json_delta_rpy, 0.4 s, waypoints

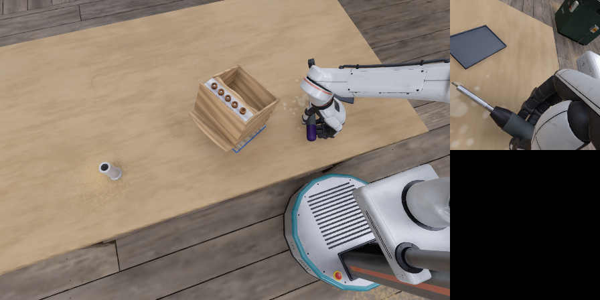R 472 231 55, 10 14 -98, -38 -91 -17, 30, tips 23 41 176, 30 92 178, 5 92 178, -18 91 173, -39 89 155. Base. Camera 198 706 838, 32 -14 -94, -32 -95 3

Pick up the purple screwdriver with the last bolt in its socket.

{"arm": {"position": {"x": 0.3, "y": 1.2, "z": 15.7}, "rotation": {"roll": 0.0, "pitch": -0.1, "yaw": 0.0}, "grip": 0.11, "thumb": {"thumb_x": -0.9, "thumb_y": 27.0, "thumb_z": -9.0}, "index": {"index_x": -0.5, "index_y": -17.1, "index_z": -5.0}, "middle": {"middle_x": 0.5, "middle_y": -7.1, "middle_z": -3.3}, "ring": {"ring_x": 0.2, "ring_y": -3.3, "ring_z": -1.0}, "little": {"little_x": 0.1, "little_y": 0.8, "little_z": 0.0}}}
